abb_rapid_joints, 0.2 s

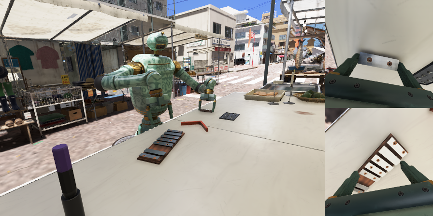R joints 69 74 -56 109 106 -100 83, 503 -409 104, 21 -1 -98, 34 94 7, 105. L joints 48 33 -41 110 99 -110 4, 484 121 24, 5 -40 -92, 99 12 0, 96. Torso joints 224. Base. Camera 1049 -1011 374, -64 72 -25, 75 65 -5
T_ROB_R: MoveAbsJ [68.5,74.2,-55.6,109.3,106.3,-100.5,83.4], vmax, fine, tool0;
T_ROB_R: g_MoveTo 105.2;
T_ROB_L: MoveAbsJ [48.1,33.5,-41.4,109.7,98.5,-110.1,4.1], vmax, fine, tool0;
T_ROB_L: g_MoveTo 95.5;
Set_torso [224.0];
Set_base [0.0,0.0,0.0];

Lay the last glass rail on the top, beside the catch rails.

T_ROB_L: MoveAbsJ [50.9,34.4,-42.4,111.1,101.7,-111.7,7.4], vmax, fine, tool0;
T_ROB_L: g_MoveTo 85.5;
